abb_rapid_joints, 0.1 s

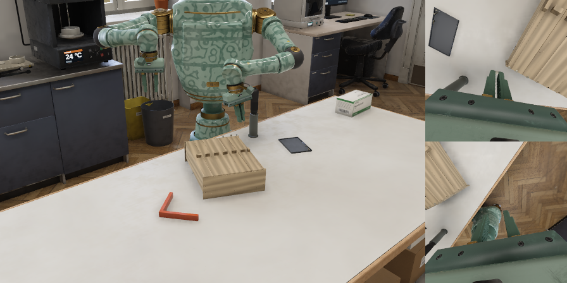R joints 87 50 -76 103 128 -122 -85, 473 -251 292, 0 0 -100, 0 -100 0, 32. L joints 74 23 -84 94 106 -121 139, 464 114 158, 3 18 -98, 46 -87 -15, 6. Torso joints 369. Base. Camera 2195 -17 834, -91 1 -41, 1 100 0
T_ROB_R: MoveAbsJ [86.8,49.5,-76.3,103.4,128.1,-122.0,-85.3], vmax, fine, tool0;
T_ROB_R: g_MoveTo 31.9;
T_ROB_L: MoveAbsJ [73.6,22.9,-83.9,93.6,106.1,-121.3,138.8], vmax, fine, tool0;
T_ROB_L: g_MoveTo 6.0;
Set_torso [368.7];
Set_base [0.0,0.0,0.0];

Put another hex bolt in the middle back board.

T_ROB_L: MoveAbsJ [73.0,16.1,-86.3,94.0,92.4,-119.8,139.9], vmax, fine, tool0;
T_ROB_L: g_MoveTo 0.2;
Set_base [-0.1,0.0,0.0];
